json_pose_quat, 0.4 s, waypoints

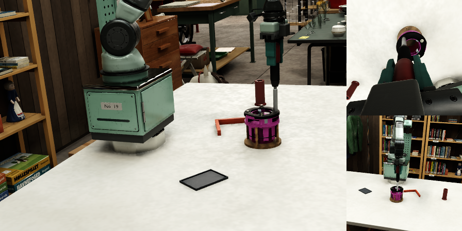R 464 103 273, -1 0 -100, -24 -97 0, 34. Camera 847 -1475 603, -41 86 -29, 91 40 -8
{"arm": {"position": [0.464, 0.103, 0.273], "rotation": [0.001, 0.992, -0.123, -0.003], "gripper": 0.034}}

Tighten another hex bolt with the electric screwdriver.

{"arm": {"position": [0.463, 0.103, 0.283], "rotation": [0.001, 0.992, -0.123, -0.002], "gripper": 0.000}}
